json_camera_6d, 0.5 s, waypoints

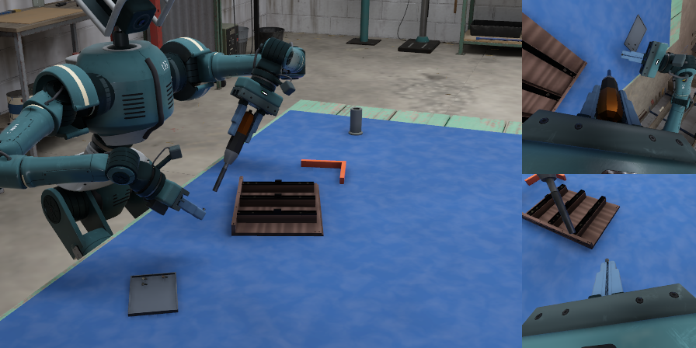R -138 86 1544, 68 49 54, 54 16 -83, 2. L -48 -93 1628, -41 91 -7, -77 -38 -51, 32. Base. Camera 747, -1 -93 -37
{"right": {"position": [-0.138, 0.086, 1.544], "rotation": [0.489, -0.858, 0.159, 0.541, 0.155, -0.827], "gripper": 0.002}, "left": {"position": [-0.048, -0.093, 1.628], "rotation": [0.490, 0.159, -0.857, -0.769, -0.384, -0.511], "gripper": 0.032}, "base": [0.000, 0.000, 0.000]}

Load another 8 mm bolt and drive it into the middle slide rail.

{"right": {"position": [-0.135, 0.077, 1.548], "rotation": [0.435, -0.877, 0.204, 0.576, 0.097, -0.812], "gripper": 0.000}, "left": {"position": [-0.067, -0.081, 1.587], "rotation": [0.568, 0.104, -0.817, -0.729, -0.398, -0.557], "gripper": 0.000}, "base": [0.000, 0.000, 0.000]}
